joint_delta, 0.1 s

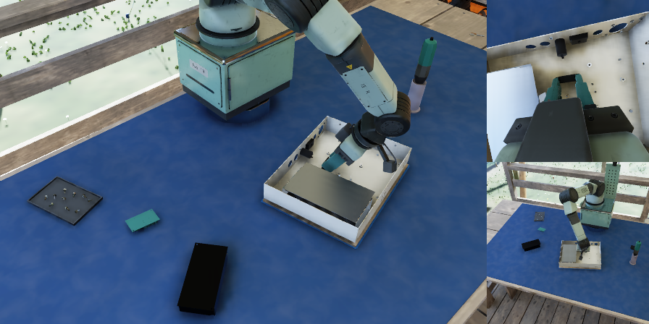R joints 22 69 36 98 -45 63 -154, 378 -22 39, -49 -12 -86, -23 97 0, 31. Camera 876 -760 830, -55 49 -68, 67 74 0

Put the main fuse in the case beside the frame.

R501504501497501502496470
